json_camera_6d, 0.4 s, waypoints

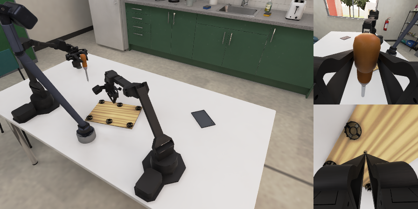R -279 -16 1322, -3 79 61, 48 54 -69, 2. L -478 -291 1359, 73 54 -43, -68 44 -59, 37. Camera 1633, 0 -79 -62
{"right": {"position": [-0.279, -0.016, 1.322], "rotation": [0.875, -0.276, 0.399, 0.484, 0.541, -0.688], "gripper": 0.002}, "left": {"position": [-0.478, -0.291, 1.359], "rotation": [0.131, -0.723, -0.678, -0.675, 0.436, -0.595], "gripper": 0.037}}

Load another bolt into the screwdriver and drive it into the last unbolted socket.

{"right": {"position": [-0.239, -0.029, 1.318], "rotation": [0.994, 0.008, 0.109, 0.083, 0.594, -0.800], "gripper": 0.000}, "left": {"position": [-0.478, -0.291, 1.359], "rotation": [0.130, -0.723, -0.679, -0.675, 0.437, -0.594], "gripper": 0.032}}
